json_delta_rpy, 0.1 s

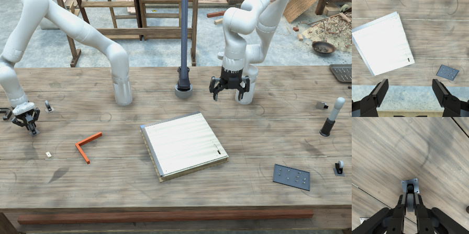R 297 -747 807, 0 0 -100, 63 -78 0, 14. L 435 152 1086, 1 0 -100, -2 100 0, 85. Camera 1311 -56 1812, -73 1 -69, 1 100 0

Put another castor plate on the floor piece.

{"right": {"position": {"x": 2.0, "y": 3.3, "z": 6.9}, "rotation": {"roll": 0.0, "pitch": 0.0, "yaw": 0.3}, "grip": 0.00}, "left": {"position": {"x": -0.5, "y": 13.4, "z": 2.7}, "rotation": {"roll": -0.2, "pitch": 0.0, "yaw": 3.0}}}
